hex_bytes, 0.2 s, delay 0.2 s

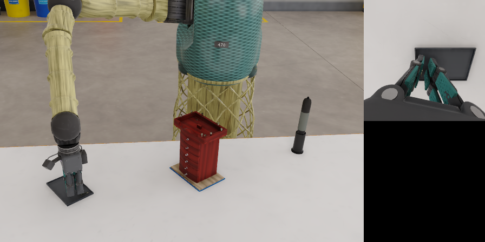R -324 815 1004, 0 100 0, -43 0 90, 13. Base. Camera 854, 1 49 87, 100 -3 0

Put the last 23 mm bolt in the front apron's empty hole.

8097FC80C800800800E23800800800
